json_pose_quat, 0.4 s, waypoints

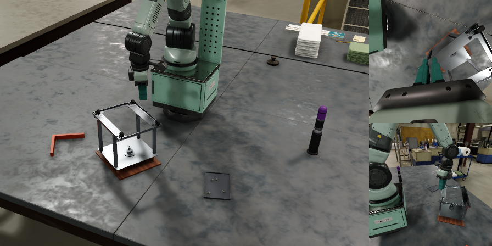R 343 -34 246, -11 2 -99, 89 45 -9, 10. Camera 1627 649 1026, -79 -31 -53, -39 92 4
{"arm": {"position": [0.343, -0.034, 0.246], "rotation": [0.053, -0.522, -0.851, 0.019], "gripper": 0.010}}

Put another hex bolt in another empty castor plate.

{"arm": {"position": [0.358, 0.026, 0.248], "rotation": [0.092, -0.184, -0.979, -0.004]}}
